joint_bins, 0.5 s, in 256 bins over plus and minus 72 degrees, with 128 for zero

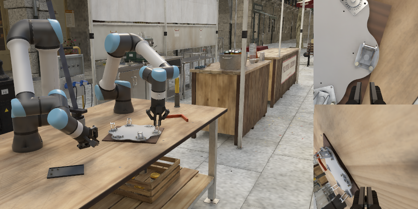R joints -35 8 132 104 51 -26, 451 -344 72, -2 79 -62, -39 -58 -72, 3. L joints 27 35 80 104 94 154, 584 16 94, -14 15 -98, 80 60 -3, 12. Camera 1423 -1412 576, -49 84 -23, 86 50 -2

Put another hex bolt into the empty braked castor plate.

129 137 131 111 111 185 0 137 124 131 137 124 62 36
